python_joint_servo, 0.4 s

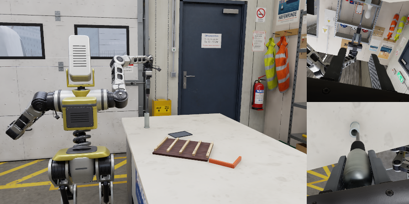R joints 136 -3 110 70 -137 -94 -146, 422 -458 1089, 0 2 -100, -100 6 0, 36. L joints 26 41 -21 111 -53 61 118, 399 72 971, 0 -100 1, 100 0 0, 40. Torso joints 307. Base. Camera -1422 -129 1301, 97 -19 -17, -20 -98 0
right.servo_j([2.367, -0.060, 1.929, 1.224, -2.390, -1.638, -2.548])
right.gripper.move(0.036)
left.servo_j([0.447, 0.711, -0.373, 1.930, -0.933, 1.057, 2.061])
left.gripper.move(0.040)
torso.move(0.307)
base.move(0.000, 0.000, 0.000)

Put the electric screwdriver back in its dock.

right.servo_j([2.276, -0.109, 1.986, 1.363, -2.325, -1.471, -2.627])
right.gripper.move(0.026)
left.servo_j([0.445, 0.711, -0.373, 1.930, -0.933, 1.058, 2.060])
torso.move(0.308)
